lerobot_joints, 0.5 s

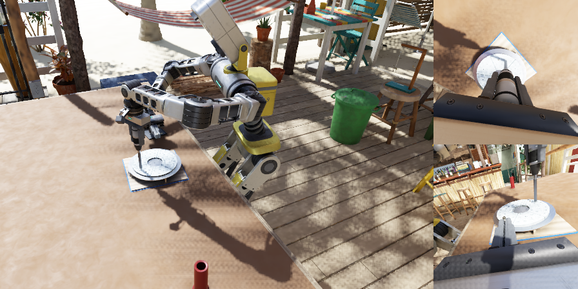R joints 63 49 -95 97 -10 47 -115, 379 -33 80, -14 98 -12, 99 15 0, 2. L joints 108 34 -102 93 -75 87 -85, 471 145 179, 0 0 -100, 62 -78 0, 33. Torso joints 326. Base. Camera 498 1232 873, -25 -79 -55, -96 28 4
{"right_j1.pos": 63.1, "right_j2.pos": 49.4, "right_j3.pos": -95.1, "right_j4.pos": 96.9, "right_j5.pos": -9.5, "right_j6.pos": 46.6, "right_j7.pos": -114.8, "right_grip.pos": 1, "left_j1.pos": 108.1, "left_j2.pos": 34.5, "left_j3.pos": -102.3, "left_j4.pos": 92.8, "left_j5.pos": -75.4, "left_j6.pos": 87.3, "left_j7.pos": -85.3, "left_grip.pos": 30, "t1.pos": 326.0, "forward.pos": 0.0, "left.pos": 0.0, "turn_left.pos": 0.0}

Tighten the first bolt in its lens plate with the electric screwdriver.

{"right_j1.pos": 63.1, "right_j2.pos": 49.4, "right_j3.pos": -95.1, "right_j4.pos": 96.9, "right_j5.pos": -9.5, "right_j6.pos": 46.7, "right_j7.pos": -114.8, "right_grip.pos": 0, "left_j1.pos": 107.9, "left_j2.pos": 34.5, "left_j3.pos": -102.4, "left_j4.pos": 92.9, "left_j5.pos": -75.5, "left_j6.pos": 87.1, "left_j7.pos": -85.3, "left_grip.pos": 21, "t1.pos": 325.9, "forward.pos": -0.1, "left.pos": 0.0, "turn_left.pos": 0.0}
